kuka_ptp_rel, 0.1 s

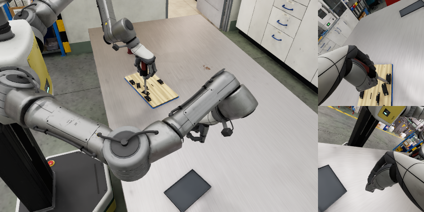R joints 66 64 -51 78 122 -108 -100, 606 -381 154, 0 0 -100, -71 71 0, 0, tips 19 47 122, 20 56 123, 7 48 69, -11 46 62. L joints 105 58 -115 133 44 -40 81, 546 62 147, -1 4 -100, -77 64 3, 20, tips 15 -30 134, 26 -65 134, 7 -66 134, -11 -47 60. Torso joints 625. Base. Camera 327 -848 794, 22 70 -67, 95 -30 0

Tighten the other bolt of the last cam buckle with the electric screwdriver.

R: GRIP(0.1)
L: PTP_REL {A1 0.11, A2 0.04, A3 -0.08, A4 -0.25, A5 0.30, A6 0.26, A7 -0.33}
L: GRIP(4.8)
